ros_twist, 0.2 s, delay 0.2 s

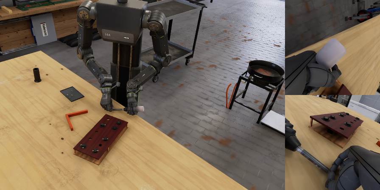R 310 31 757, 0 37 -93, 100 0 0, 0, tips 15 33 90, 16 44 91, 6 38 54, -8 36 49, -18 34 44. L 363 175 812, 99 2 11, -9 -42 91, 0, tips 29 -53 86, 17 -30 59, 5 -29 59, -7 -26 55, -18 -25 53. Base. Camera 1541 430 1787, -81 -14 -57, -22 97 8

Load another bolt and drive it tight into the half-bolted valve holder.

right_twist: {linear: {x: -0.001, y: -0.002, z: 0.000}, angular: {x: 0.00, y: 0.00, z: 0.00}}
right_gripper: {position: 0.000}
right_thumb: {thumb_x: 0.000, thumb_y: 0.000, thumb_z: 0.000}
right_index: {index_x: 0.000, index_y: 0.000, index_z: 0.000}
right_middle: {middle_x: 0.000, middle_y: 0.000, middle_z: 0.000}
right_ring: {ring_x: 0.000, ring_y: 0.000, ring_z: 0.000}
right_little: {little_x: 0.000, little_y: 0.000, little_z: 0.000}
left_twist: {linear: {x: 0.000, y: 0.000, z: 0.000}, angular: {x: 0.00, y: 0.00, z: 0.00}}
left_gripper: {position: 0.000}
left_thumb: {thumb_x: 0.000, thumb_y: 0.000, thumb_z: 0.000}
left_index: {index_x: 0.000, index_y: 0.000, index_z: 0.000}
left_middle: {middle_x: 0.000, middle_y: 0.000, middle_z: 0.000}
left_ring: {ring_x: 0.000, ring_y: 0.000, ring_z: 0.000}
left_little: {little_x: 0.000, little_y: 0.000, little_z: 0.000}
cmd_vel: {linear: {x: 0.000, y: 0.000}, angular: {z: 0.00}}
